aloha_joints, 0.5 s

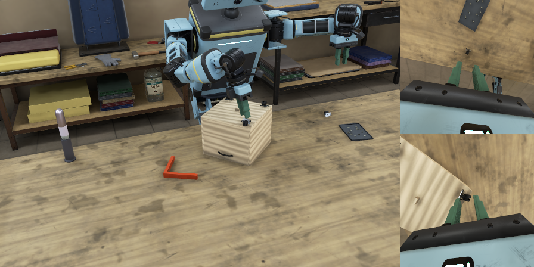R joints 109 19 -54 61 70 -101 -57, 666 -156 985, 11 19 -98, 99 4 12, 29. L joints 122 70 -71 109 99 -111 41, 443 396 1041, 0 0 -100, 1 -100 0, 27. Torso joints 385. Base. Camera 1904 -674 1622, -85 23 -47, 29 96 -5
[2.133, 1.229, -1.236, 1.896, 1.723, -1.940, 0.709, 0.24, 1.905, 0.323, -0.946, 1.058, 1.228, -1.768, -0.994, 0.27, 0.385, 0.000, 0.000, 0.000]

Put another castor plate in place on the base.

[2.133, 1.229, -1.236, 1.896, 1.724, -1.940, 0.710, 0.24, 1.963, 0.266, -1.009, 0.907, 1.266, -1.828, -1.723, 0.27, 0.385, 0.000, 0.000, 0.000]
